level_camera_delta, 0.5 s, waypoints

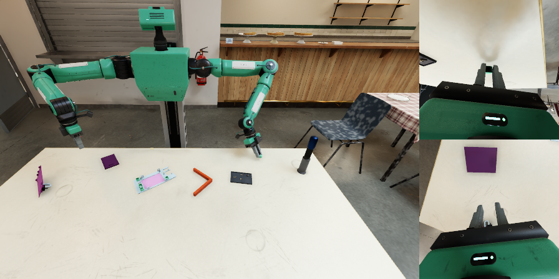R -639 564 768, 0 100 0, 74 0 -67, 28. L 307 721 902, 41 82 -40, 70 -1 71, 16. Base. Camera 1510, 1 56 83, 100 -1 0

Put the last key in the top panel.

R486504500500500500500 L408478375517547475484 B500500500
